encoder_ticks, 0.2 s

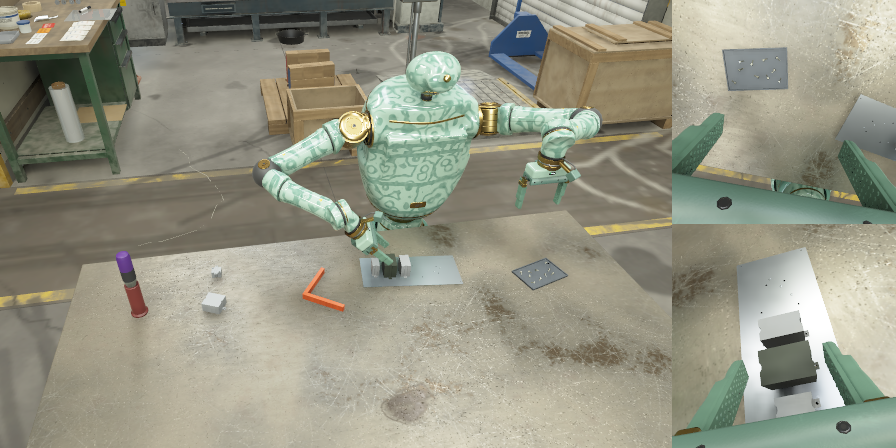R joints 54 72 -56 121 -92 61 -64, 431 -200 89, 9 70 -71, 99 -14 -1, 72. L joints 122 44 -90 99 150 -126 101, 512 216 279, 0 0 -100, 0 -100 0, 110. Torso joints 228. Base. Camera 1586 -605 1090, -79 17 -59, 20 98 1
2666,2868,1408,3430,996,2738,1317,72,3433,2544,1028,3171,3755,615,3199,110,228,0,0,2048

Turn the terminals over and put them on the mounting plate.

2702,2881,1433,3450,1010,2782,1334,72,3433,2544,1028,3170,3755,615,3198,110,228,0,0,2048
